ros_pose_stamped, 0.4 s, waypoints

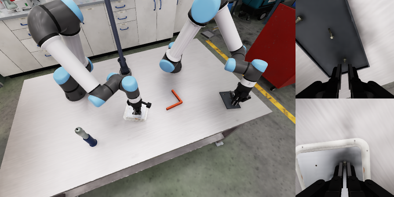R 415 -3 43, 6 7 -100, 82 -58 1, 5. L 571 644 38, 20 -16 -97, 63 78 0, 12. Camera 871 -69 829, -56 16 -81, 33 94 -4
right_pose: {position: {x: 0.4150, y: -0.0031, z: 0.0432}, orientation: {x: -0.887, y: -0.460, z: -0.043, w: 0.018}}
right_gripper: {position: 0.0049}
left_pose: {position: {x: 0.5709, y: 0.6443, z: 0.0379}, orientation: {x: 0.332, y: 0.934, z: -0.044, w: 0.123}}
left_gripper: {position: 0.0120}

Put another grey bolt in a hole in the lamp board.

right_gripper: {position: 0.0000}
left_pose: {position: {x: 0.5708, y: 0.6442, z: 0.0297}, orientation: {x: 0.331, y: 0.934, z: -0.044, w: 0.122}}
